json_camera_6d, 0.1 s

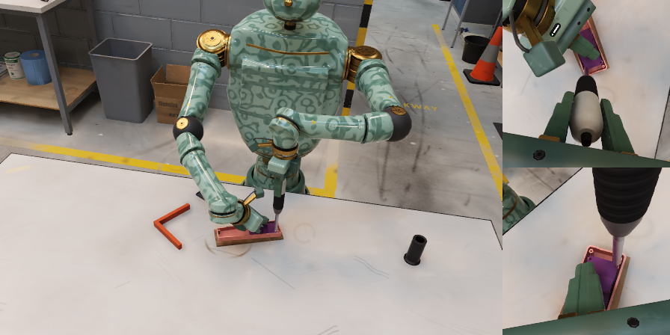R 39 160 1319, 54 25 80, 65 48 -59, 0. L 82 59 1219, -4 80 60, 41 -54 74, 30. Base. Camera 1739, 5 -79 -61
{"right": {"position": [0.039, 0.160, 1.319], "rotation": [0.529, -0.843, -0.100, 0.652, 0.479, -0.588], "gripper": 0.000}, "left": {"position": [0.082, 0.059, 1.219], "rotation": [-0.911, -0.277, 0.304, 0.409, -0.536, 0.739], "gripper": 0.030}, "base": [0.000, 0.000, 0.000]}

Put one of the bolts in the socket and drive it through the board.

{"right": {"position": [0.037, 0.166, 1.326], "rotation": [0.539, -0.837, -0.093, 0.653, 0.484, -0.583], "gripper": 0.000}, "left": {"position": [0.081, 0.061, 1.219], "rotation": [-0.912, -0.278, 0.303, 0.409, -0.537, 0.738], "gripper": 0.000}, "base": [0.000, 0.000, 0.000]}
